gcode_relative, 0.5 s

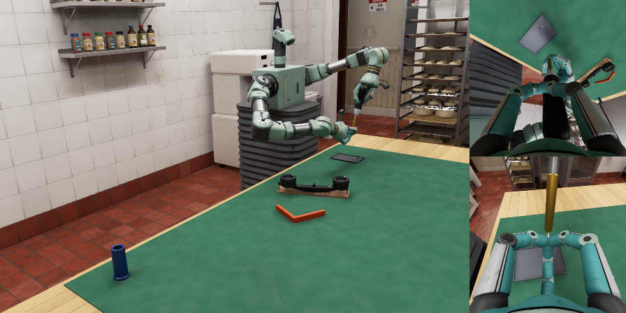R 482 -57 136, 16 93 -34, 83 -31 -47, 0, tips 0 -6 132, 6 5 133, -7 4 132. L 507 5 279, -14 -36 -92, 97 -25 -5, 30, tips 0 -9 137, -6 -17 142, -41 3 143. Base. Camera 1355 -1929 671, -63 72 -30, 76 65 -5

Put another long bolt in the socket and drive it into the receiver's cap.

T2 G91 G1 X-7.4 Y0.3 Z0.1 A3.5 B5.2 C19.0 S15.0
